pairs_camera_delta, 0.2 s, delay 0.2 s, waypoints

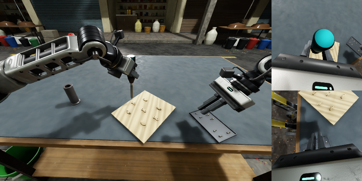R 256 72 388, -54 65 53, -17 -70 69, 9. L -15 -69 435, 44 22 87, 79 37 -49, 35. Base. Camera 378, 0 -80 -61

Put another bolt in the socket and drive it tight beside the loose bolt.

R: position x=+56 y=+38 z=-10 rotation rx=+1.1 ry=+11.3 rz=-27.5 grip=+1 | L: position x=-1 y=+9 z=+7 rotation rx=-0.2 ry=-0.1 rz=+0.1 grip=-35 | base forward=+0 left=+0 turn_left=+0.0
